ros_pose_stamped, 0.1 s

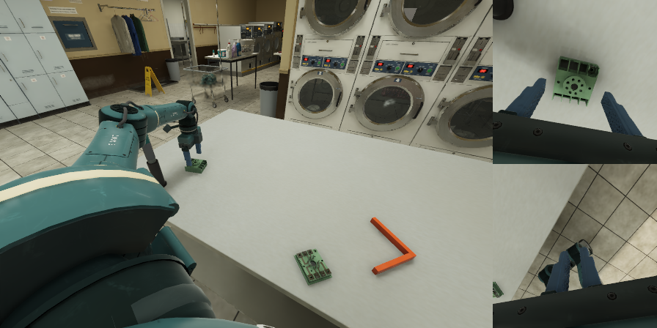R 350 -299 181, 1 0 -100, -47 -88 0, 17. L 395 696 60, 0 1 -100, 84 54 0, 84. Base. Head 46 36. Camera 90 63 506, 57 58 -59, 72 -70 0
right_pose: {position: {x: 0.3504, y: -0.2990, z: 0.1813}, orientation: {x: -0.970, y: 0.242, z: -0.003, w: 0.001}}
right_gripper: {position: 0.0166}
left_pose: {position: {x: 0.3953, y: 0.6962, z: 0.0603}, orientation: {x: -0.478, y: -0.878, z: -0.002, w: 0.003}}
left_gripper: {position: 0.0839}
base: {forward: 0.0000, left: 0.0000, turn_left: 0.000}
head: {pan: 0.798, tilt: 0.628}

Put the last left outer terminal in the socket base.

left_pose: {position: {x: 0.3968, y: 0.6946, z: 0.0450}, orientation: {x: -0.478, y: -0.878, z: -0.001, w: 0.003}}
base: {forward: -0.0001, left: 0.0002, turn_left: 0.000}
head: {pan: 0.796, tilt: 0.629}
